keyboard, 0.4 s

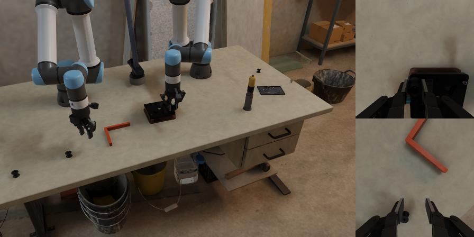R -408 866 1087, 1 100 0, 86 -1 -51, 44. L -16 876 1327, 0 100 1, -94 1 -33, 26. Camera 1715, 1 59 81, 100 -1 0

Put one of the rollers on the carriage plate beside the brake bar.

R> a62 f15 s54 e9 L> x26
